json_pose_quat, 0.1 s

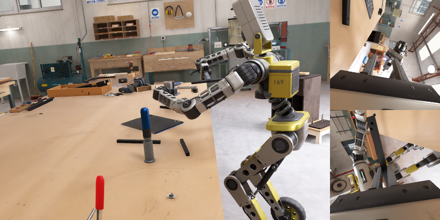R 427 -111 198, -65 64 -41, 30 -28 -91, 14. L 553 58 168, 4 -100 -6, 1 -6 100, 45. Base. Camera -479 1525 521, 60 -76 -26, -80 -60 -8
{"right": {"position": [0.427, -0.111, 0.198], "rotation": [0.501, -0.774, -0.327, 0.209], "gripper": 0.014}, "left": {"position": [0.553, 0.058, 0.168], "rotation": [0.685, 0.728, 0.019, 0.013], "gripper": 0.045}, "base": [0.000, 0.000, 0.000]}

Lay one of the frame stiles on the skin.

{"right": {"position": [0.448, -0.071, 0.188], "rotation": [0.594, -0.768, -0.191, 0.142], "gripper": 0.000}, "left": {"position": [0.555, 0.054, 0.171], "rotation": [0.707, 0.707, -0.004, -0.001]}}
